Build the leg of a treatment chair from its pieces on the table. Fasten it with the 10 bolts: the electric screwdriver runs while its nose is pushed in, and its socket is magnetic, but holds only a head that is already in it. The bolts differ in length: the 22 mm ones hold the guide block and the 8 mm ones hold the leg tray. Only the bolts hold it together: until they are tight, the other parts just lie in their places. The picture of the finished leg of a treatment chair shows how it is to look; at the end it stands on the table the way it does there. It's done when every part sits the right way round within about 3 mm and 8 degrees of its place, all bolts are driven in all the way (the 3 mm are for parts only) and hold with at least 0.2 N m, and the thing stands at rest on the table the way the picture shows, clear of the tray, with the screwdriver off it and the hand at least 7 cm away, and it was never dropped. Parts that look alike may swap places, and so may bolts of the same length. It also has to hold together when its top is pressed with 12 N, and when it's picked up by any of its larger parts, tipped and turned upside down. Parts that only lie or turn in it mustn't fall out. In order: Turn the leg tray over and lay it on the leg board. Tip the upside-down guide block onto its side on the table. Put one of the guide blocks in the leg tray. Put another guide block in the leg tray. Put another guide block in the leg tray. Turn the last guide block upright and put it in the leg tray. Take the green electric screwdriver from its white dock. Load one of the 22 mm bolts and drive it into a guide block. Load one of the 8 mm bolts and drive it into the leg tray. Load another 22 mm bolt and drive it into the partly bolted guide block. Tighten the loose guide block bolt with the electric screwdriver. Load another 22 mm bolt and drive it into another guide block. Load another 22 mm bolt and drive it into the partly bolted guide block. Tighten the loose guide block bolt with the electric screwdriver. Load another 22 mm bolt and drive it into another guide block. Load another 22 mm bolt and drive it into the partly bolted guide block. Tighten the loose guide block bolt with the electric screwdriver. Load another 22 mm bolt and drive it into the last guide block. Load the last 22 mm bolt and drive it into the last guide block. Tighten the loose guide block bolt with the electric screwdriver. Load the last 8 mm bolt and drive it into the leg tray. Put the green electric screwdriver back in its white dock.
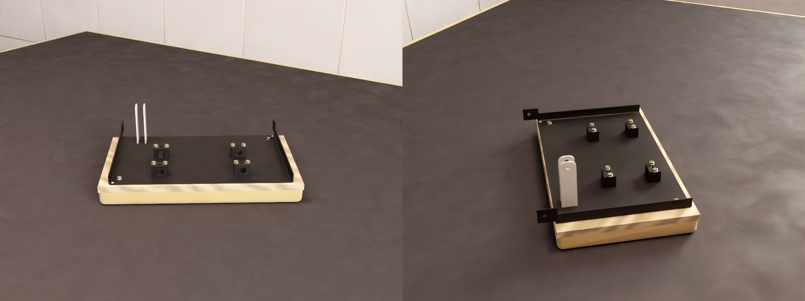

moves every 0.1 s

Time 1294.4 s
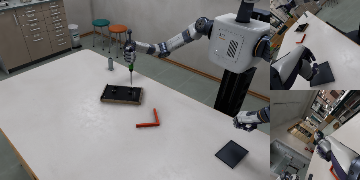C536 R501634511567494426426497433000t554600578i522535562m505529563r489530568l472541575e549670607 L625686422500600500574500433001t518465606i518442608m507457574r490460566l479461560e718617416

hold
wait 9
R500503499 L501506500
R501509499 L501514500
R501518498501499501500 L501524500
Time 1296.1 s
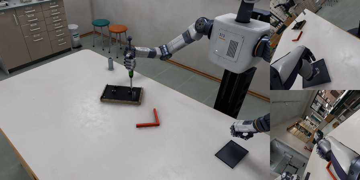C536 R501645510568494427426497432000t554600578i522535562m505529563r489530568l472541575e553674605 L625701422500600500574500433001t518465606i518442608m507457574r490460566l479461560e715619414

R501505500 L500516500
L501509500
L501504500
hold
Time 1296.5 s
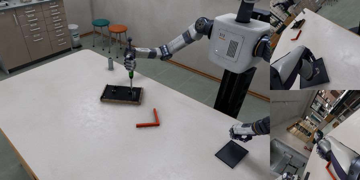C536 R502646510568495427426497432000t554600578i522535562m505529563r489530568l472541575e553674605 L626705422500600500574500433001t518465606i518442608m507457574r490460566l479461560e713620413

hold
hold
hold
hold
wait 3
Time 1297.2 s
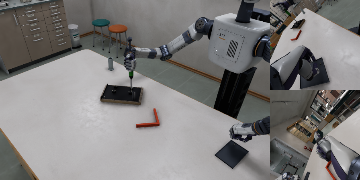C536 R502646510568495427426497432000t554600578i522535562m505529563r489530568l472541575e553674605 L626704422500600500574500433001t518465606i518442608m507457574r490460566l479461560e713620413

hold
hold
hold
hold
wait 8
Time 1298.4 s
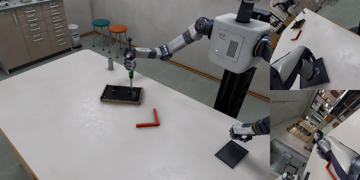C536 R501646510568495426426497432000t554600578i522535562m505529563r489530568l472541575e553674605 L626704422500600500574500433001t518465606i518442608m507457574r490460566l479461560e713620413

hold
hold
hold
hold
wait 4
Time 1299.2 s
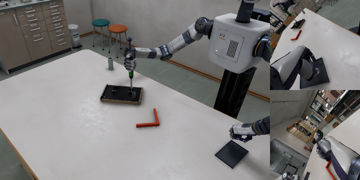C536 R501646510568495426426497432000t554600578i522535562m505529563r489530568l472541575e553674605 L626704422500600500574500433001t518465606i518442608m507457574r490460566l479461560e713620413

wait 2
R500500500
R499502501
R499503501
R500503501
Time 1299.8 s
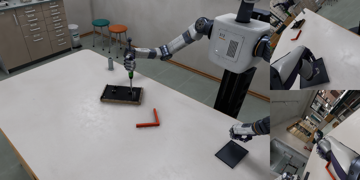C536 R501647510568495427426497432000t554600578i522535562m505529563r489530568l472541575e553675605 L626704422500600500574500433001t518465606i518442608m507457574r490460566l479461560e713620413

hold
R501501500
hold
R500501500
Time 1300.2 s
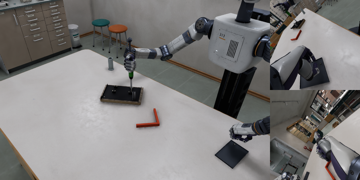C536 R501648510568495426426497432000t554600578i522535562m505529563r489530568l472541575e553675605 L626704422500600500574500433001t518465606i518442608m507457574r490460566l479461560e713620413

hold
hold
hold
hold
hold
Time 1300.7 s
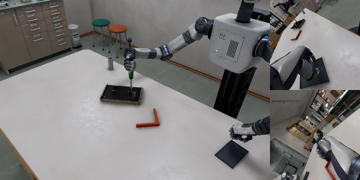C536 R501648510568495426426497432000t554600578i522535562m506529563r489530568l472541575e553675605 L626704422500600500574500433001t518465606i518442608m507457574r490460566l479461560e713620413

hold
hold
Re506510487
hold
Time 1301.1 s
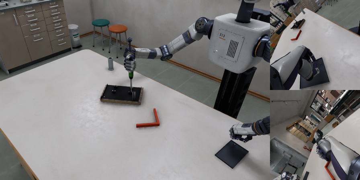C536 R501648510568496426426497432000t554600578i522535562m506529563r489530568l472541575e554676604 L626704422500600500574500433001t518465606i518442608m507457574r490460566l479461560e713620413

hold
hold
hold
hold
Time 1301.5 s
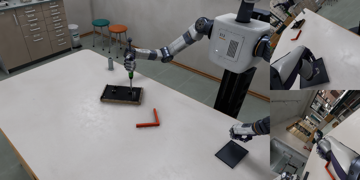C536 R501648510568495426426497433000t554600578i522535562m506529563r489530568l472541575e554677602 L626704422500600500574500433001t518465606i518442608m507457574r490460566l479461560e713620413

hold
hold
hold
hold
